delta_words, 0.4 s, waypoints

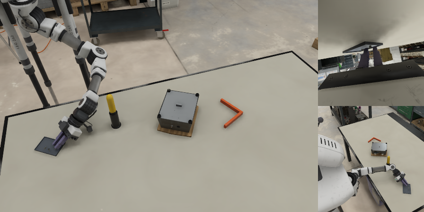R -493 931 682, -65 55 -52, 63 0 -78, 13. Base. Camera 954, -3 72 70, 100 4 0

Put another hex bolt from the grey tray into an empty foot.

R down 5
